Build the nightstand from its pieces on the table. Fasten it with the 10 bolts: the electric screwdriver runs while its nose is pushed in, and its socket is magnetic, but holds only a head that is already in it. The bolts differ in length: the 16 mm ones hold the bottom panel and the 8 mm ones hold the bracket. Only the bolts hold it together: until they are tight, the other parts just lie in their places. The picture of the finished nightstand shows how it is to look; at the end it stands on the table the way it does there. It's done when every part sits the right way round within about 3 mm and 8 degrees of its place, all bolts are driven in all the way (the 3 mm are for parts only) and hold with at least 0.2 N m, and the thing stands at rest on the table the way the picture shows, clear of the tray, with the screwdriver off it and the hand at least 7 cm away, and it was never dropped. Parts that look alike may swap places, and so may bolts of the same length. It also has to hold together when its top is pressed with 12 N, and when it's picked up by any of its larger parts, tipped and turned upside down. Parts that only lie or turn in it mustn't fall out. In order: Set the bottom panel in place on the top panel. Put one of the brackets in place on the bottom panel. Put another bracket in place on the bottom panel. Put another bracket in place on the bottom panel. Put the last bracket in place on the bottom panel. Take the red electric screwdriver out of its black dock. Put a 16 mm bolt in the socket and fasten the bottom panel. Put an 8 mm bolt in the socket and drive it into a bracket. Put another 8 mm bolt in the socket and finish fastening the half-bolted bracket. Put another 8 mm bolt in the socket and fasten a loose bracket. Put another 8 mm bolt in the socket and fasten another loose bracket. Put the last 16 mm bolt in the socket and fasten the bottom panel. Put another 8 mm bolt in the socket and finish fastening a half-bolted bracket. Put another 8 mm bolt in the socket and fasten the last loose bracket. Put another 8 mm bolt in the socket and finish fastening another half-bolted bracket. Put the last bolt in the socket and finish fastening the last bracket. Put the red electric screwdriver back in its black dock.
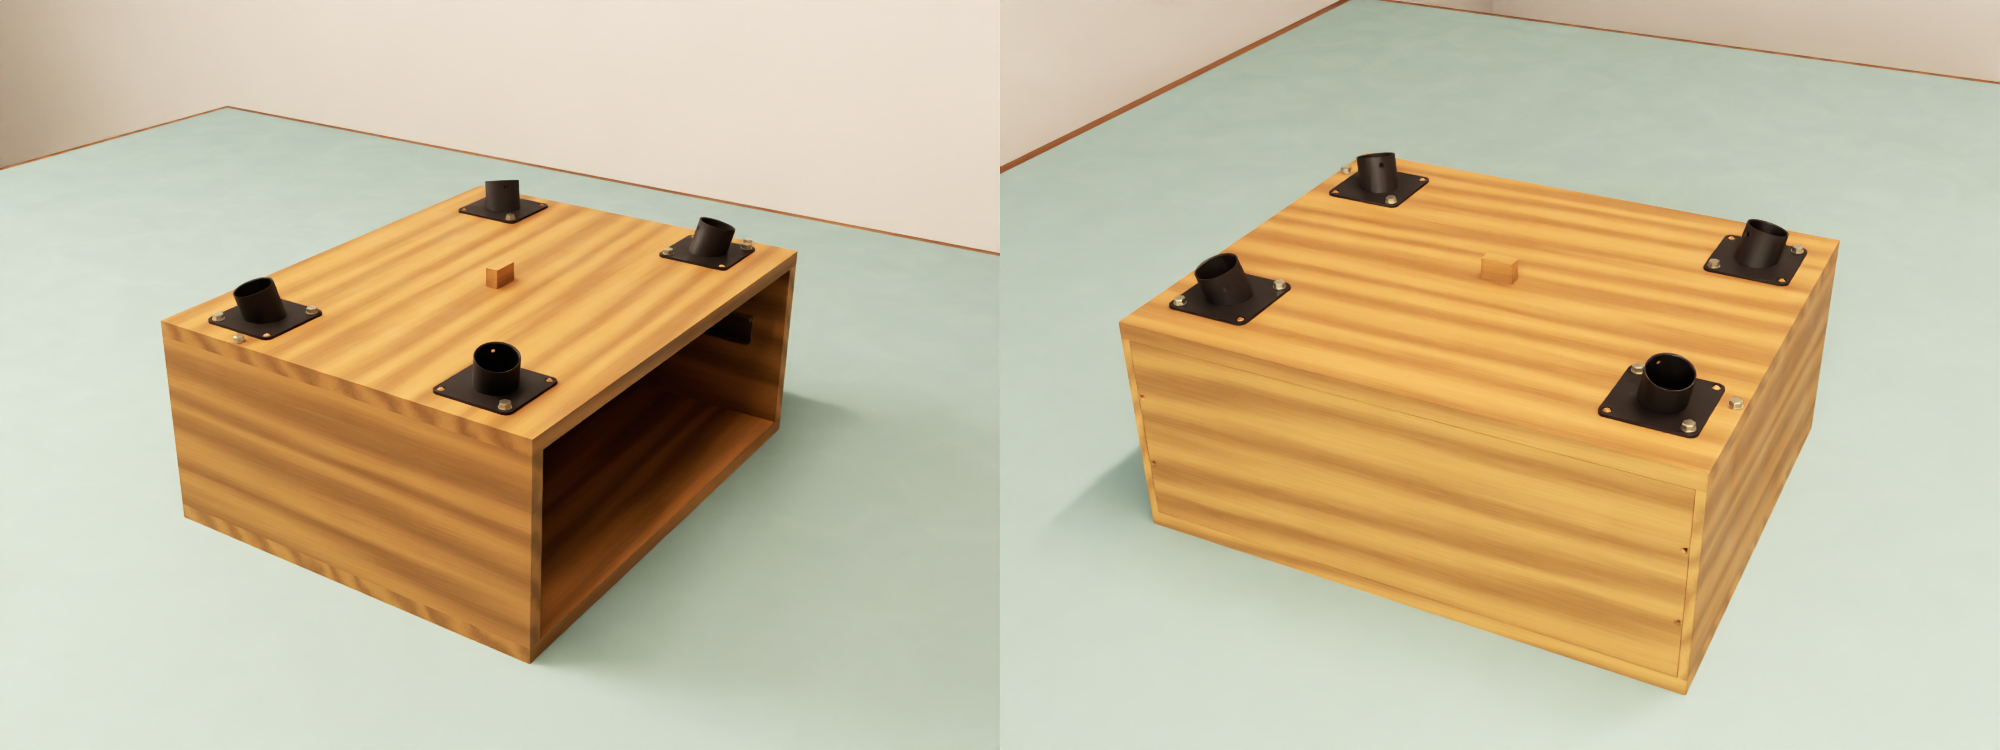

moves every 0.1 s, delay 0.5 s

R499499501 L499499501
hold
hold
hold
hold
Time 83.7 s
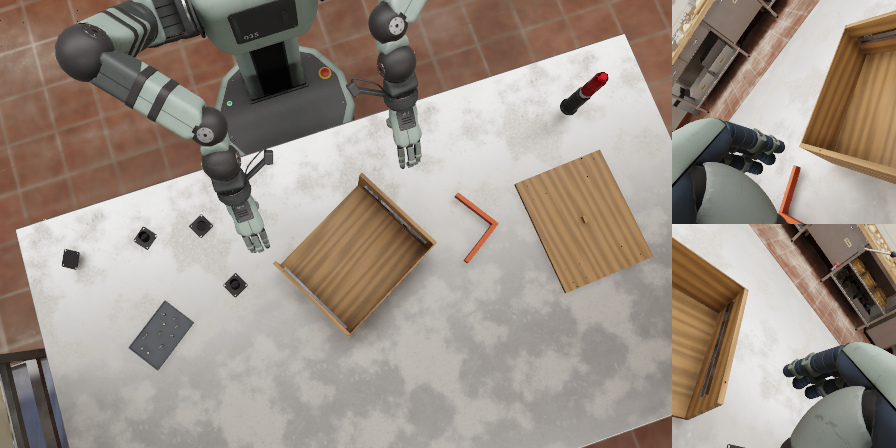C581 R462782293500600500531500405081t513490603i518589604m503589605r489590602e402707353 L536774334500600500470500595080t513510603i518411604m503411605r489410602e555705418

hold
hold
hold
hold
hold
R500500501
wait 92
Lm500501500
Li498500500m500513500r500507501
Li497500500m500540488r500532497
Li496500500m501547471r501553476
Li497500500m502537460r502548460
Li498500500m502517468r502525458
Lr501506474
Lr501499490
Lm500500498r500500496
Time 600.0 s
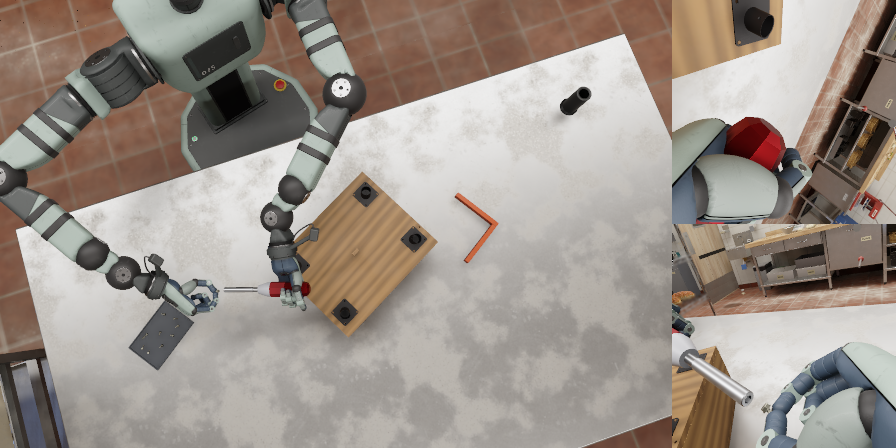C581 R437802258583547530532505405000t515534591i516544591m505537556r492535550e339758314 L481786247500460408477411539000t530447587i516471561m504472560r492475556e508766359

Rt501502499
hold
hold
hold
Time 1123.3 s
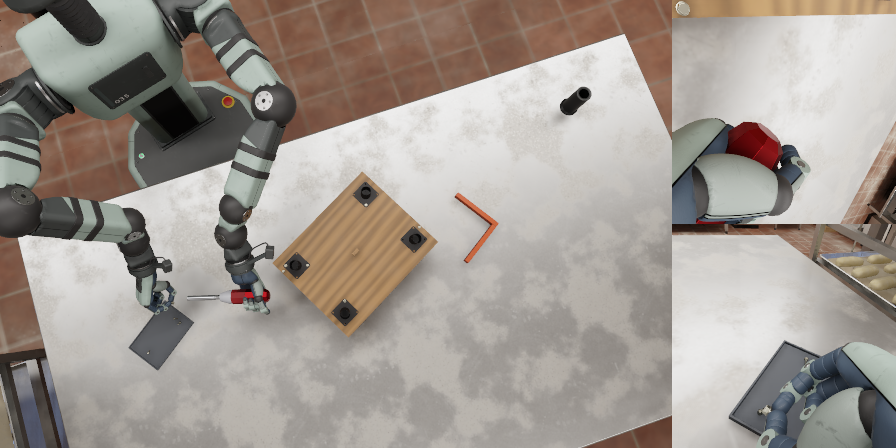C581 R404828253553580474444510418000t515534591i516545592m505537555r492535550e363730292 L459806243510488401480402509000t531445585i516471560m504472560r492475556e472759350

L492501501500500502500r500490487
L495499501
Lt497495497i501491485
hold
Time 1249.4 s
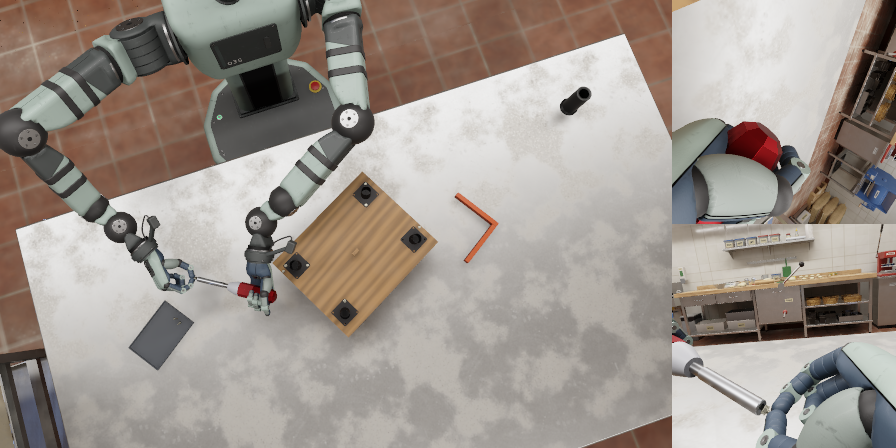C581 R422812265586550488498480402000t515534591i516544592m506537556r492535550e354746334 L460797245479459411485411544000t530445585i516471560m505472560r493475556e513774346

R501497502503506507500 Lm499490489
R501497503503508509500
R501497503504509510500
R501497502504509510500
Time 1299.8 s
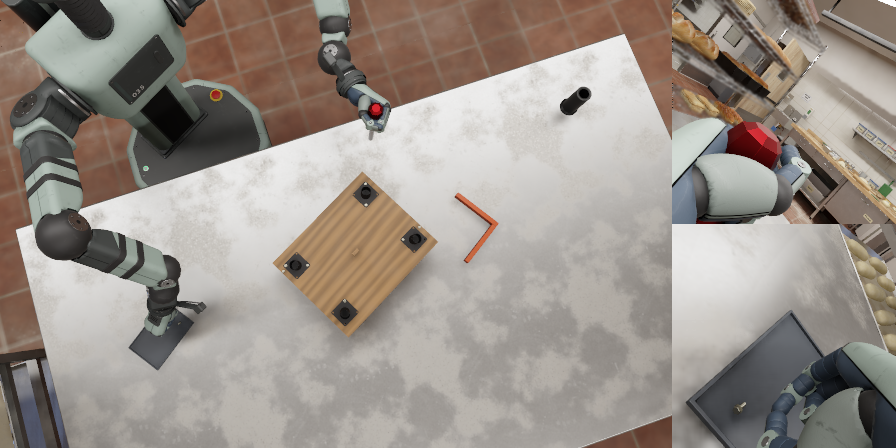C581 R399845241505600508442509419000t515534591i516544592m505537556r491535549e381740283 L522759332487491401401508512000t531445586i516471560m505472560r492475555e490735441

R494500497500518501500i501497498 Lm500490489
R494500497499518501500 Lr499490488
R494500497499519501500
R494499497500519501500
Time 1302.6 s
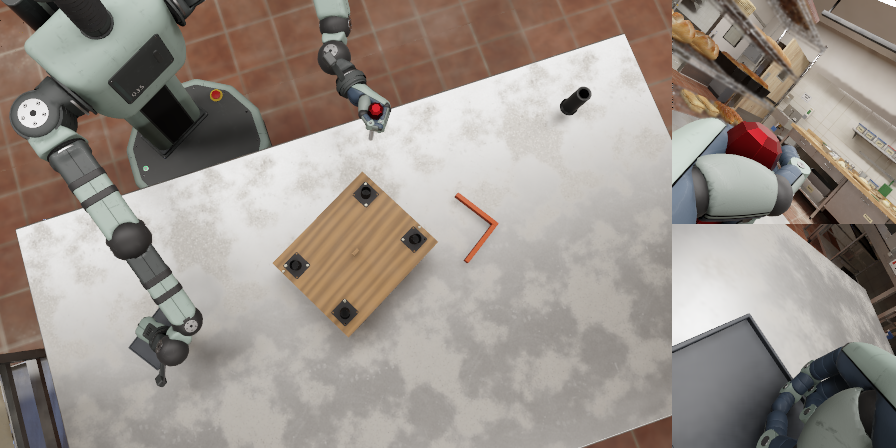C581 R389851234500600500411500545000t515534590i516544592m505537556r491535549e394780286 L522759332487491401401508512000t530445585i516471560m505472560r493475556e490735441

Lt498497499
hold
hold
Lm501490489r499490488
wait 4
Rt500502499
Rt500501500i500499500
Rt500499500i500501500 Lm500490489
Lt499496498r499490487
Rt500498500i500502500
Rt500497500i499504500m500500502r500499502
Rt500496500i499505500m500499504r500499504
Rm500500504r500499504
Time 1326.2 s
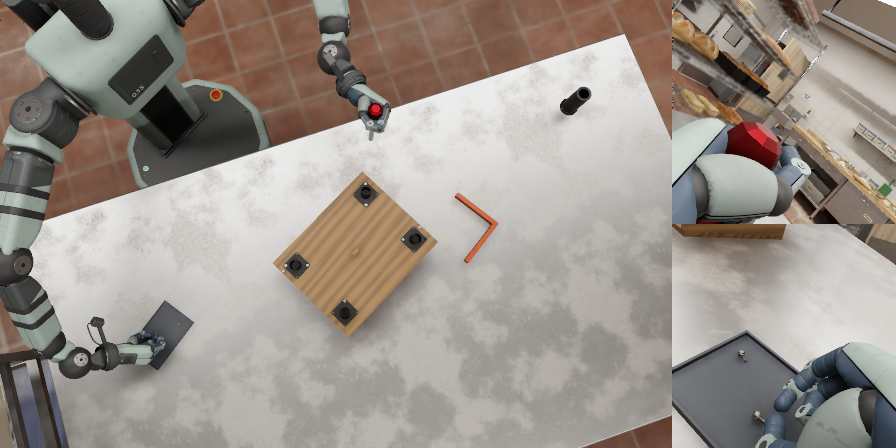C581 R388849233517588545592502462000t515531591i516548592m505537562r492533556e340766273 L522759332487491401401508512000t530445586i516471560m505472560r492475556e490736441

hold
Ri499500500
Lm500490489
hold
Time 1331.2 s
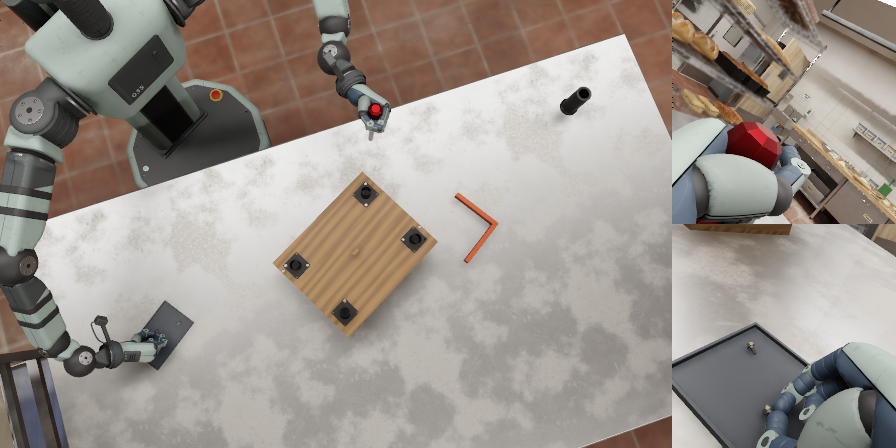C581 R388851234516587546593502463000t515533590i516544592m506537556r492535549e341769273 L521759332487491401401508512000t530445586i516471560m504472560r492475556e490736441

L496501501501501498500
L492503501503503496500
R500497502 L486508500506506493500t499496497
R500495502 L480511500508509489500
R500492502 L471516498511513485500
R500489503 L465520497514516482500
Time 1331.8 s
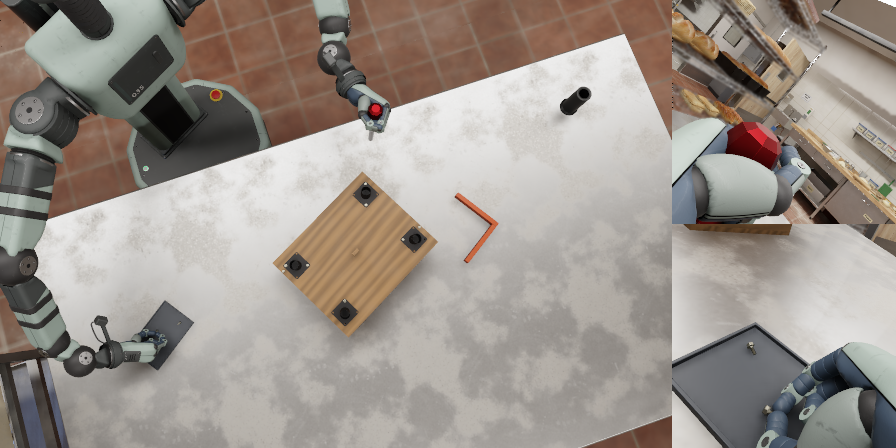C581 R388851234516587546593502463000t514533590i516544592m506537556r492535549e341769273 L521759332487491401401508512000t530445586i516471560m504472560r492475556e490736441

R502485506 L462522497515518479500
R505482512 L460522497515519478500
R509481519500499500500 L460523497514519479500
R513481525 L459524497513520479500m499490489
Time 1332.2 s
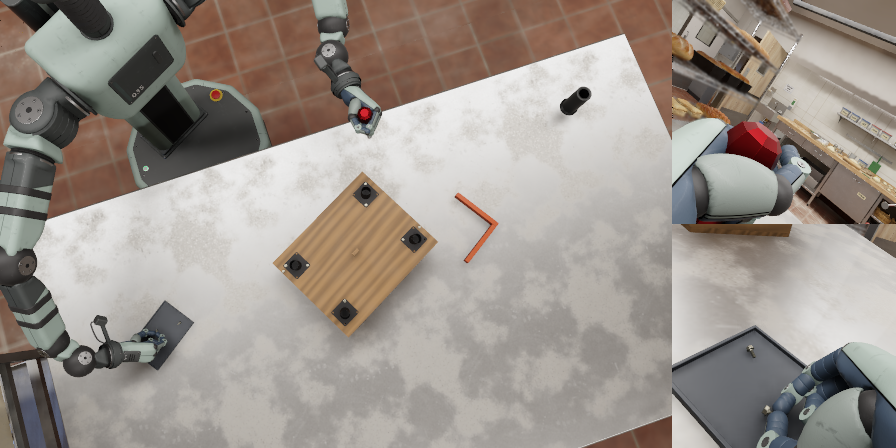C581 R388850234516587546593502463000t514533590i516544592m506537556r492535549e341768273 L514764331476503403405519524000t531445585i517471560m505472560r492475556e490736441

R515482530501499500500 L459524497511521479500t498497498
R516482533501499500500 L459523497509522480500
R517483535 L458524496508523481500
R517483535501499500500 L458524496507524481500
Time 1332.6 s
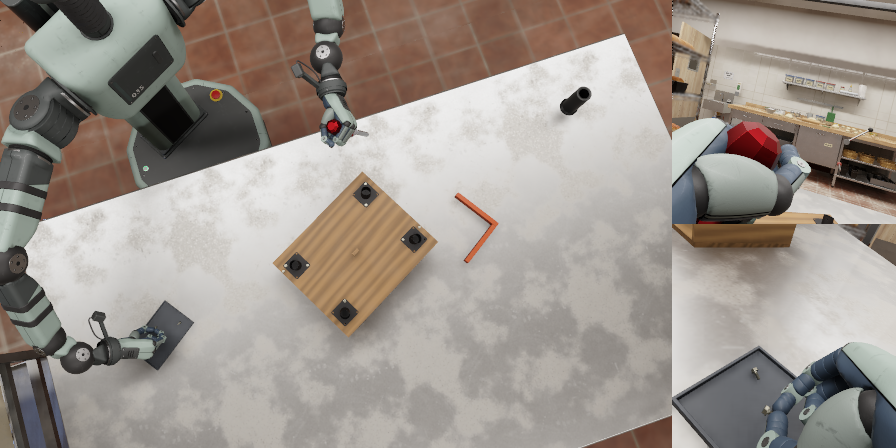C581 R390844237516587546593502463000t514533590i516544592m506537556r492535549e340761273 L497774330458533415424537553000t531445585i517471560m505472560r492475556e489733439

R516484534501498500500 L458524496505525481500t498497499
R516484533 L459524496504525482500
R514486530 L458524496502525484500
R512488525500499500500 L457524496501526485500
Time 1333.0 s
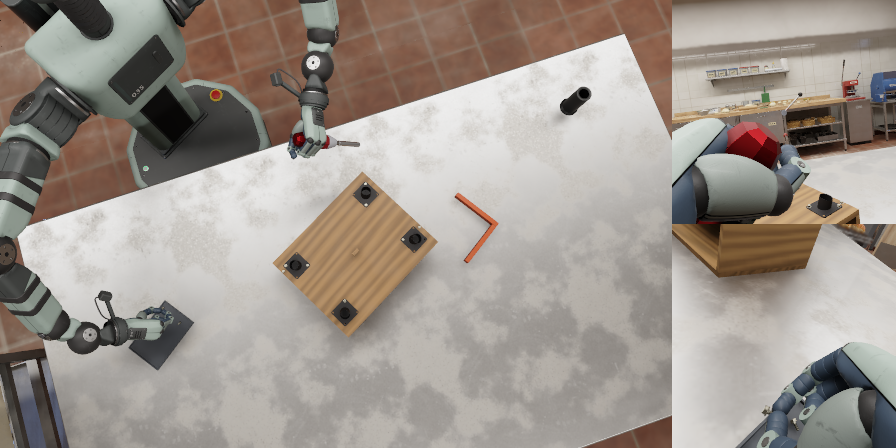C581 R397837249516587547593502464000t514533590i516544592m506537556r492535549e343746276 L479786329448558437458546578000t531445585i517471560m504472560r492475556e488728430

R508492518 L457525496499527486500m500490489
R505495511501499500500 L458525496498527488500
R503497506 L457526496497528489500
R501498503 L457525497496528490500
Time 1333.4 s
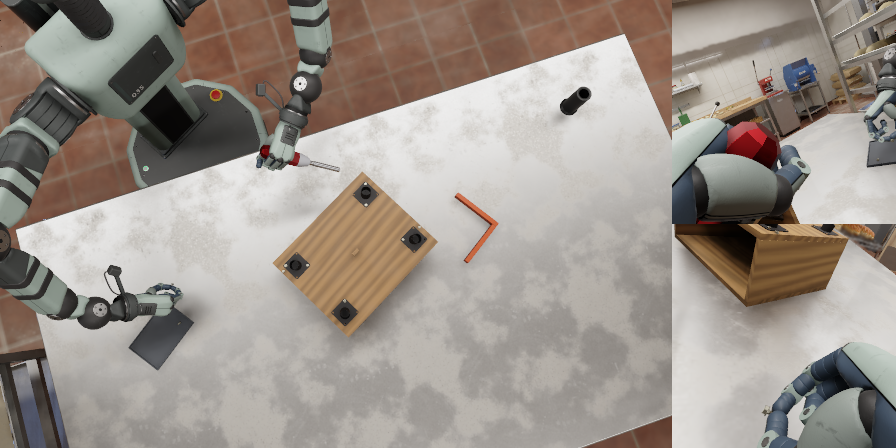C581 R404830263515587547594503466000t514533590i516544592m506537556r492535549e346735279 L461798327447576461501546589000t531445585i517471560m504472560r492475556e486726416

L457526498495528491500i501492486m501491488
L458526498494528493500
L458526498493528495500
L459525497492528497500
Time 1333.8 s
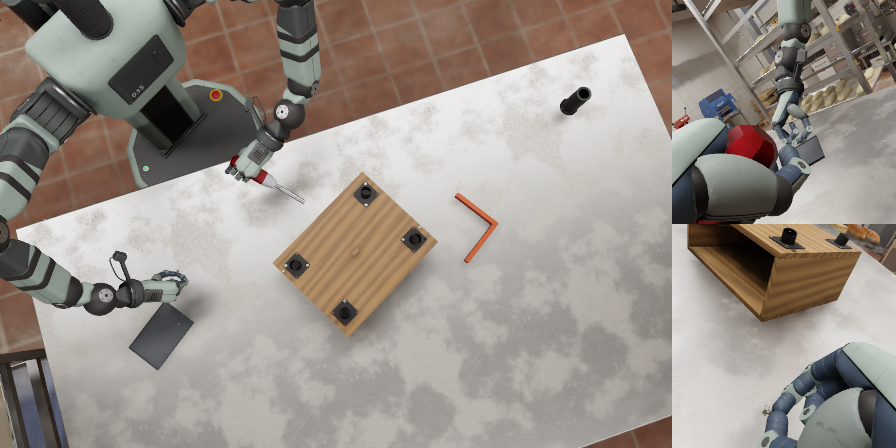C581 R407828270514586548594503467000t514534590i516544592m506537556r492535549e349730282 L443810326451585480544544578000t531445585i517471560m504472560r492475556e483729398

L460524496492528498500
L462523496492526498500
L468518493492521499500m500490489
L475514491494517499500e486529484
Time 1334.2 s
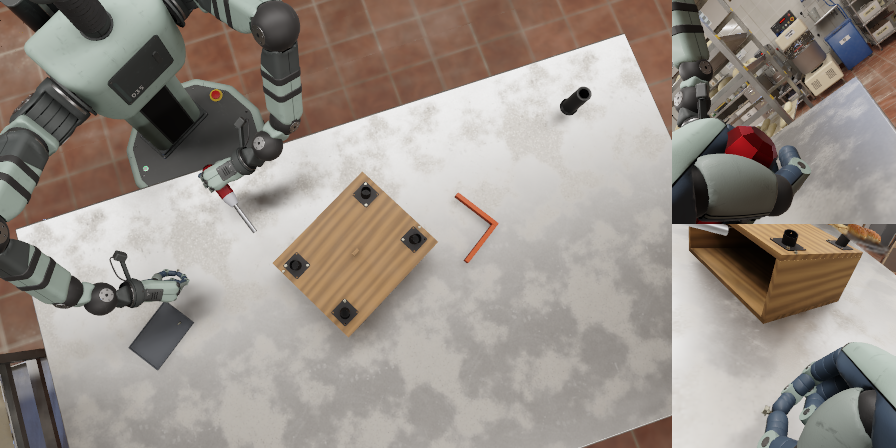C581 R407827270514586548594503467000t514534590i516544592m506537556r492535549e349730282 L426820325455589492574542553000t531445585i516471560m505472560r492475556e475736380

L485508490496511499500
L493503490497506499500
L498500492
L499500495
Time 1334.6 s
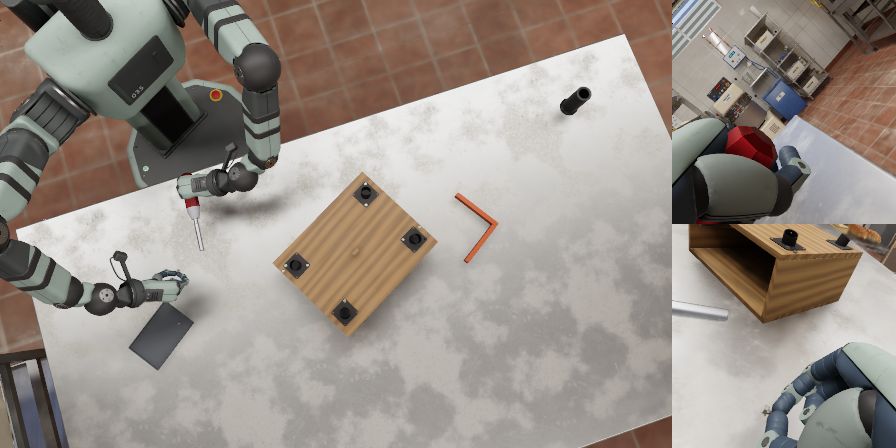C581 R407827270514586549594503467000t514534590i516544592m506537556r492535549e349730282 L407832323456590501590543510000t530445585i516471560m505472560r492475556e465749366

L500499497
L500499500499500500500
Ri501497498 Lt498496498
hold
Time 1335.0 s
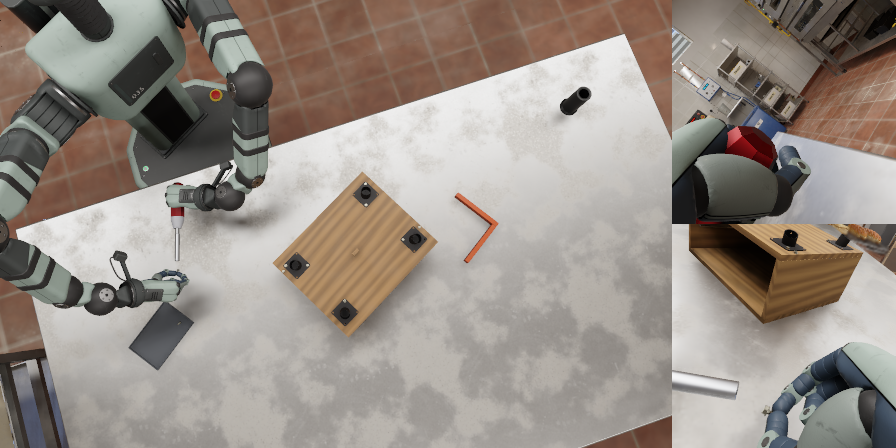C581 R408827270514586549594503467000t514534590i516544592m506537556r492535549e349730282 L402836319457590503590543495000t530445585i516471560m505472560r492475556e460758361

hold
hold
hold
Rt501503499
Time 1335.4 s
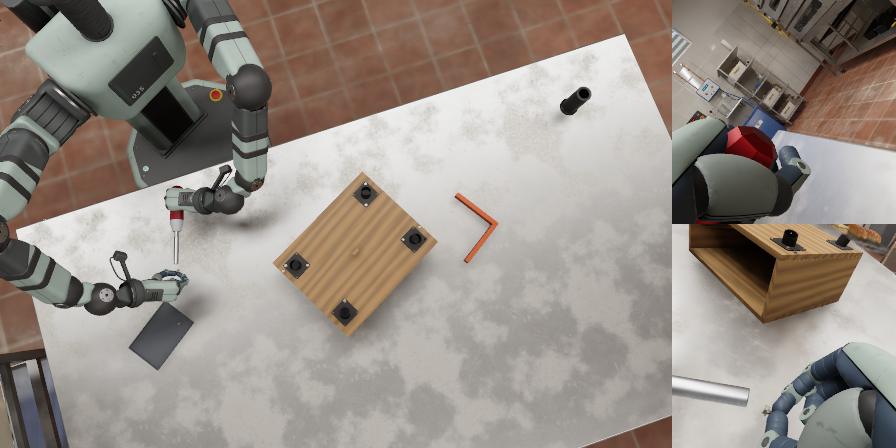C581 R408827270514586549594503467000t514534590i516544592m506537556r492535549e349730282 L401836317457590503590543494000t530445585i516471560m505472560r492475556e460760360

L500498501
hold
hold
hold
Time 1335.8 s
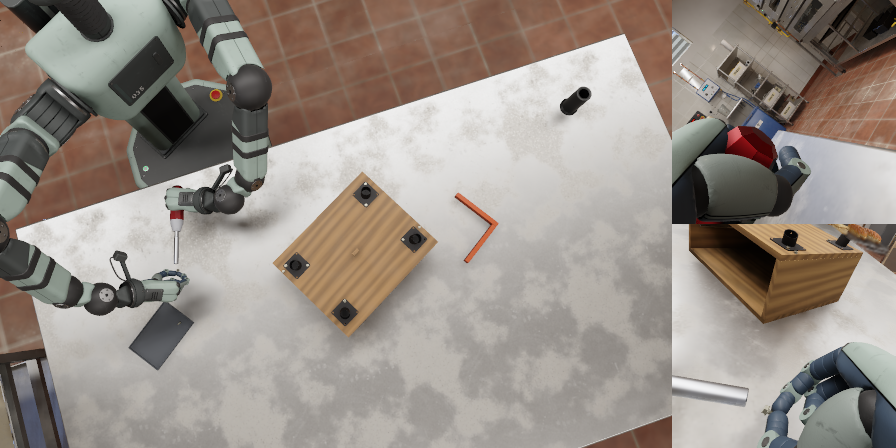C581 R407827270514586549594503467000t514534590i516544592m506537556r492535549e349730282 L401836317457590503590543494000t530445586i516471560m505472560r492475556e460760360

hold
hold
hold
hold
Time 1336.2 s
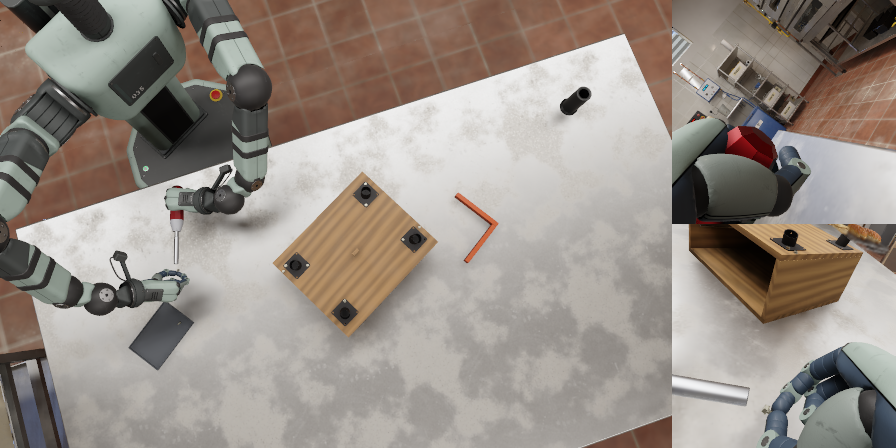C581 R407827270514586549594503467000t515534590i516544592m506537556r492535549e349730282 L401836317457590503590543494000t530445586i516471560m505472560r492475556e460760360

hold
Li502492485
Lr500490487
hold
hold
hold
hold
Lr499490487
hold
hold
hold
hold
Li502491486
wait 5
R500499501500498500500
R500498501502496500500
R501498501503493500500
R501498501504491500500 Lt498495497
R501498501505489500500
R501498501506488500500 Li501491486r499490487
R501498501507487501500i500497499
R501498501507487501500
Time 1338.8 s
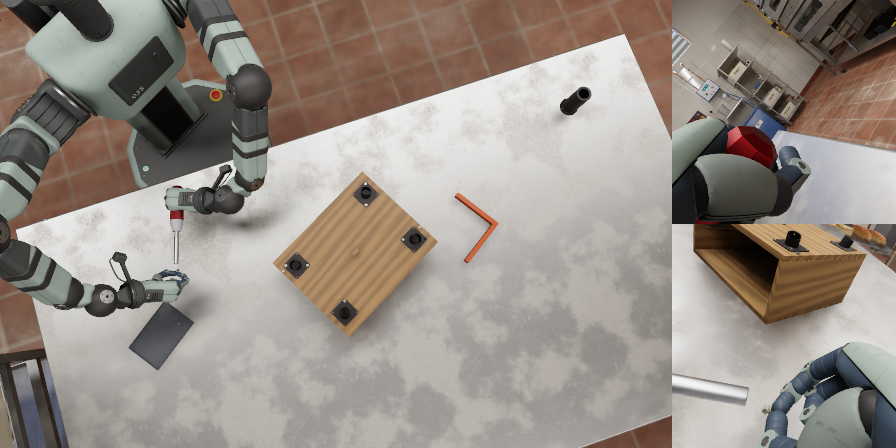C581 R407827270513586550595503470000t515534590i516544592m506537556r492535549e349731282 L401836317457590503590543494000t530445586i517471560m505472560r493475556e460760360

R502498501506487500500
R502498501506487500500t501504498
R501498502506487500500
R501498502507487500500
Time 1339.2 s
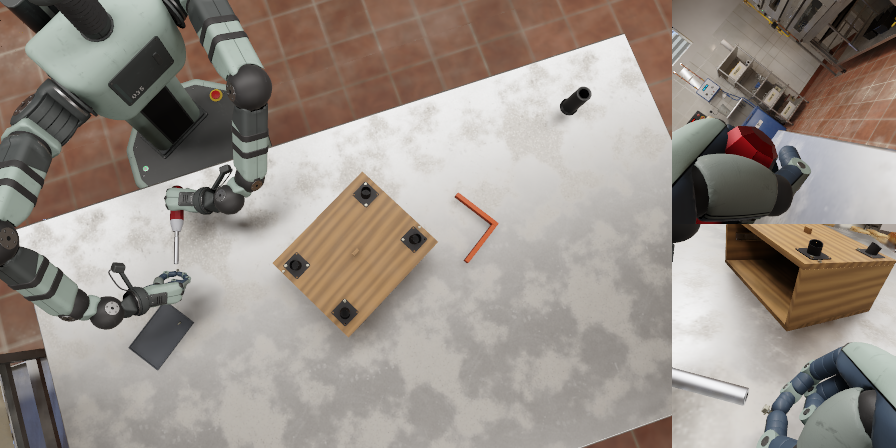C581 R408827270506582556598505483000t515534590i516544592m506537556r492535549e351735279 L401836317457590503590543494000t530445586i517471560m505472560r493475556e460760360

R501497502506488500500
R501498502505489500500
R501498502504491500500
R500499502503494501500 Li502491486
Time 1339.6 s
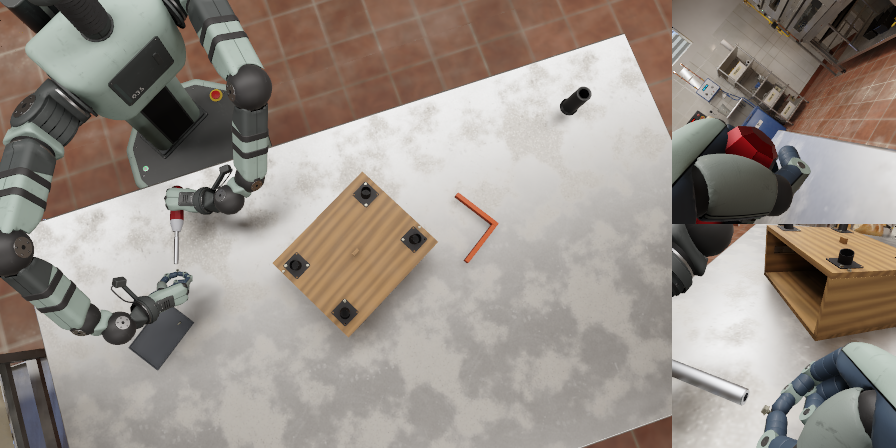C581 R408826270491576565600506506000t515533590i516544592m506537556r492535549e354743276 L401836317457590503590543494000t530445585i516471560m505472560r493475556e460760360

R500498502502496501500
R500498502501498500500
hold
hold
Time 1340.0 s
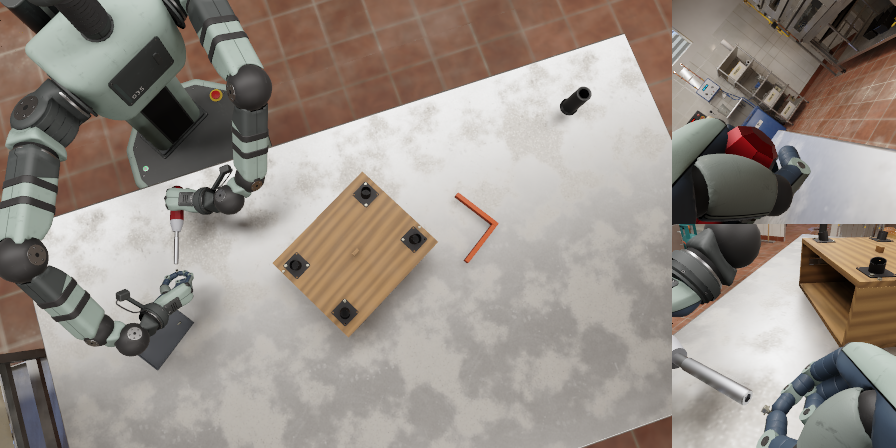C581 R408825270479570569597505524000t515534590i516544592m506537556r492535549e356752274 L401836317457590503590543494000t530445585i516471560m505472560r493475556e460760360

Lt498496498
hold
hold
hold
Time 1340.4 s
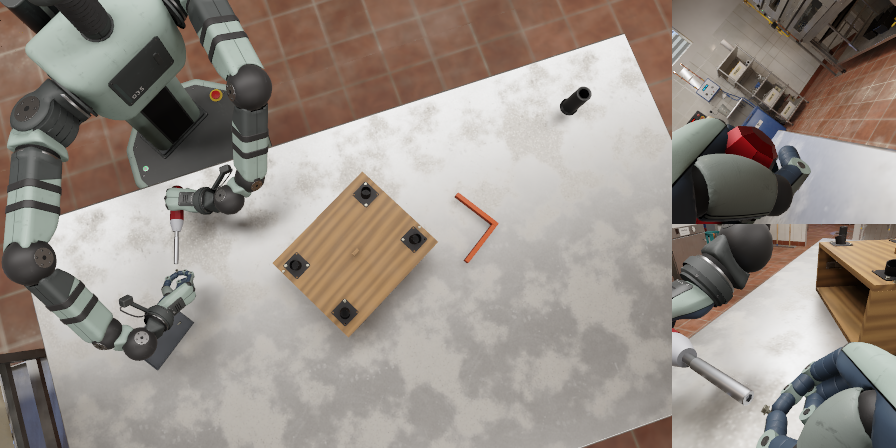C581 R408825270474567570595505531000t515534590i516544592m506537556r492535549e357756273 L401836317457590503590543494000t530445585i516471560m505472560r493475556e460760360

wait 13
Lm500490490
hold
hold
hold
hold
Lt498495497
hold
Lm500490489
hold
hold
hold
hold
Lm500491489
hold
hold
hold
R499499502500500499500
R499499502500500497500
R499499502500499495500
R500499502500499493500
R500498502501500491500
R499498502501500489500
R499498502500500489500
R499498502500500491500
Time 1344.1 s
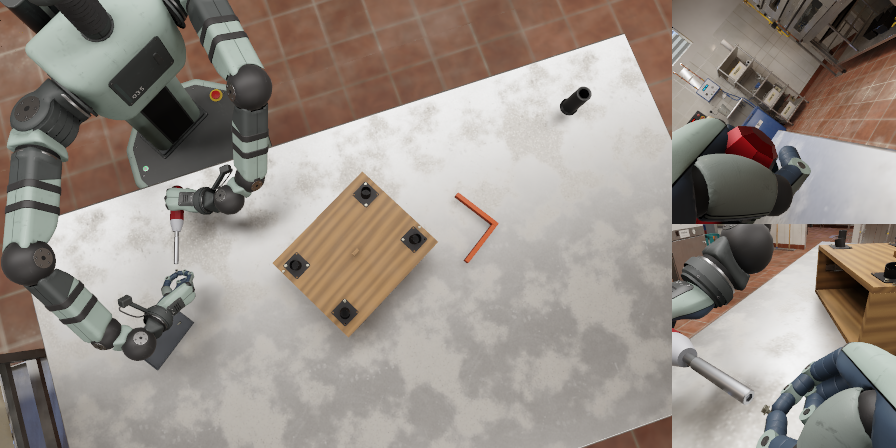C581 R408825270475567570595503531000t515534590i516544592m506537556r492535549e356756273 L401836317457590503590543494000t530445586i516471560m504472560r493475556e460760360

R500498503501500492500
R499499502501500494500
R499499502500500496500t500503498 Lm501491488
Lt498496497
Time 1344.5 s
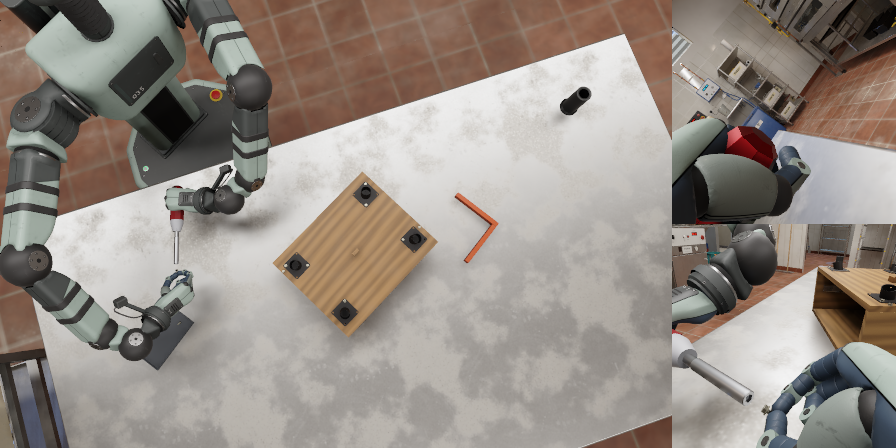C581 R409825270484569570594490532000t515534590i516544592m506537556r492535549e353759272 L401836317457590503590543494000t530445586i516471560m504472560r493475556e460760360

hold
hold
hold
hold
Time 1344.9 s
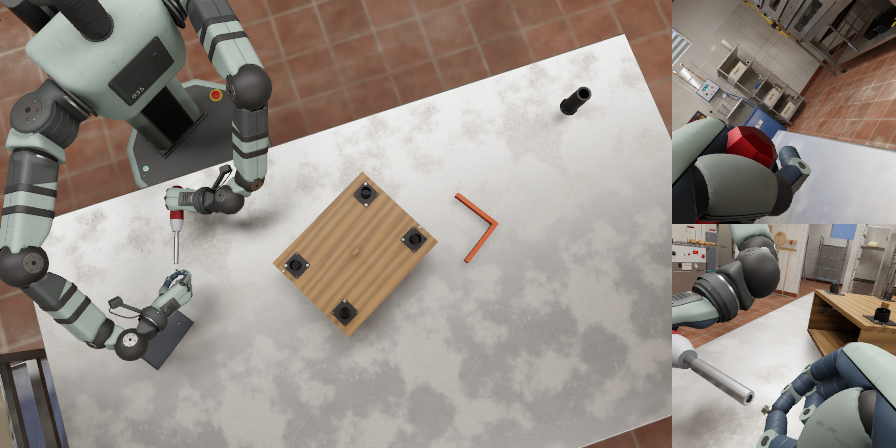C581 R409825270492570571593480531000t515534590i516544592m506537556r492535549e350763272 L401836317457590503590543494000t530445586i516471560m504472560r493475556e460760360

hold
Ri501497498
Lm500490489
hold
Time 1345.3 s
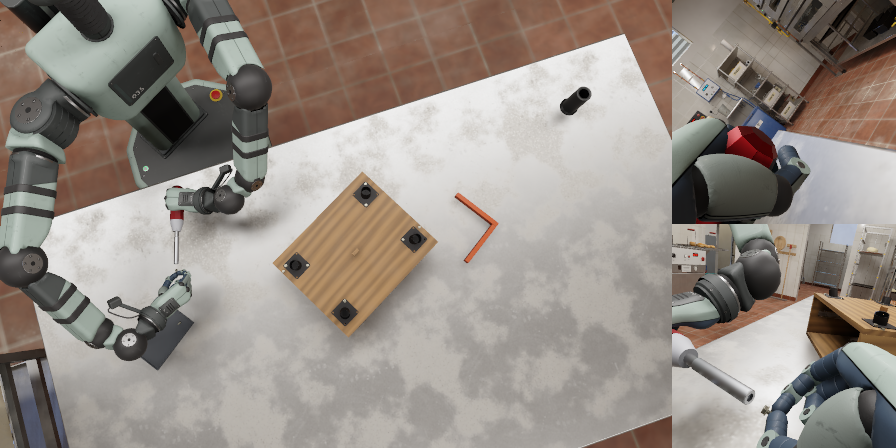C581 R409825270493570571592477531000t515534590i516544592m506537556r492535549e349763272 L401836317457590503590543494000t530445585i516471560m505472560r493475556e460760360

Ri500497498
hold
hold
Lt498496498
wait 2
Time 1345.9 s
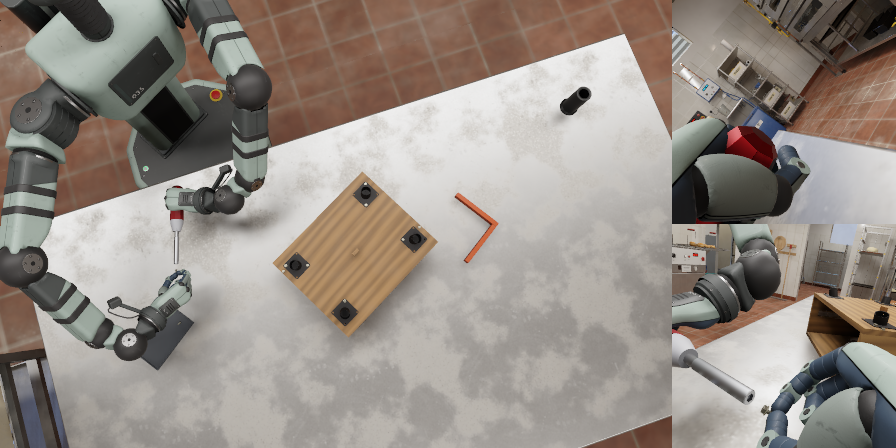C581 R409825270493570571592477531000t515534590i516544592m506537556r492535549e349763272 L401836317457590503590543494000t530445585i516471560m505472560r493475556e460760360

hold
hold
Lt498496498
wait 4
Rt501503499
hold
hold
hold
Lm499490489
hold
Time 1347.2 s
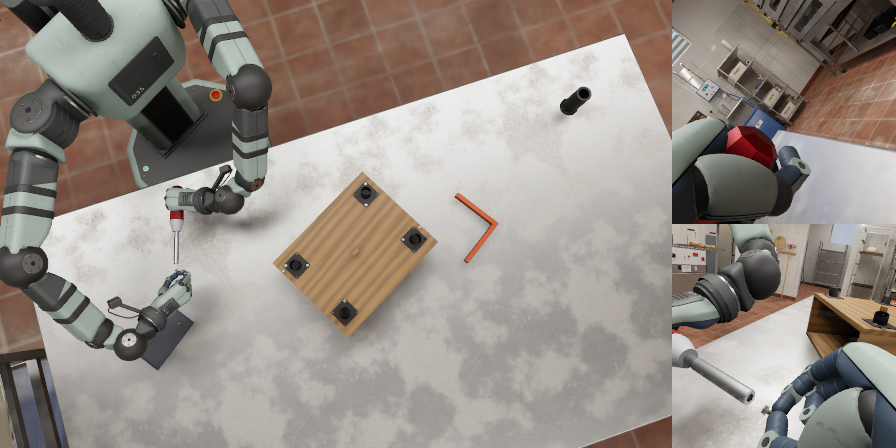C581 R409825270493570571592477531000t514533590i516544592m506537556r492535549e349763272 L401836317457590503590543494000t530445585i516471560m505472560r493475556e460760360

hold
Li502491487
hold
Lm501490489
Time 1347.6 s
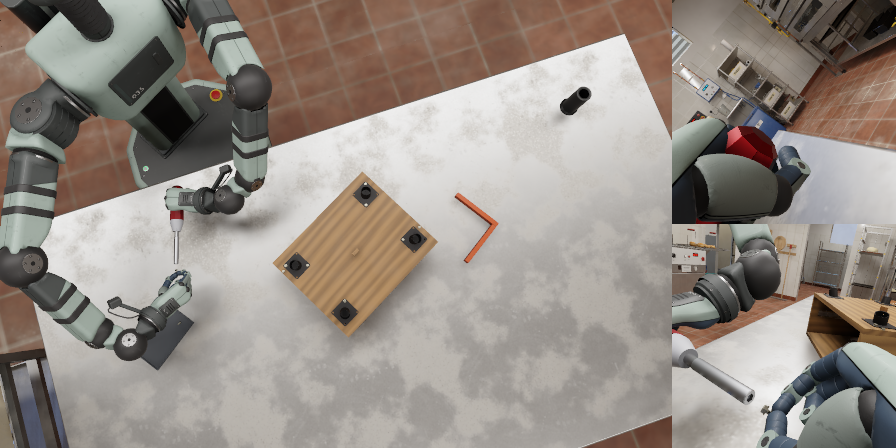C581 R409825270493570571592477531000t515533591i516544592m506537556r492535549e349763272 L401836317457590503590543494000t530445585i516471560m505472560r493475556e460760360

Rt501504498
hold
hold
hold
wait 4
